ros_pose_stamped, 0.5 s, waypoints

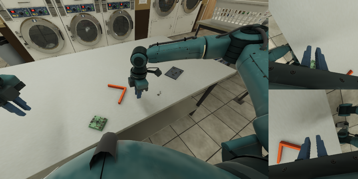R 443 -109 103, 0 0 -100, -99 -11 0, 17. L 388 331 183, 0 0 -100, 96 -29 0, 13. Base. Head -12 46. Camera 108 -17 497, 68 -15 -72, -21 -98 0
right_pose: {position: {x: 0.4426, y: -0.1093, z: 0.1031}, orientation: {x: -0.745, y: 0.667, z: 0.001, w: 0.001}}
right_gripper: {position: 0.0167}
left_pose: {position: {x: 0.3880, y: 0.3306, z: 0.1827}, orientation: {x: -0.803, y: -0.595, z: 0.000, w: 0.000}}
left_gripper: {position: 0.0126}
base: {forward: 0.0000, left: 0.0000, turn_left: 0.000}
head: {pan: -0.213, tilt: 0.802}

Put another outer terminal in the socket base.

right_pose: {position: {x: 0.4534, y: -0.1508, z: 0.1009}, orientation: {x: -0.916, y: 0.400, z: 0.002, w: 0.001}}
right_gripper: {position: 0.0177}
left_pose: {position: {x: 0.3880, y: 0.3307, z: 0.1827}, orientation: {x: -0.803, y: -0.595, z: -0.001, w: 0.000}}
base: {forward: 0.0000, left: 0.0002, turn_left: 0.000}
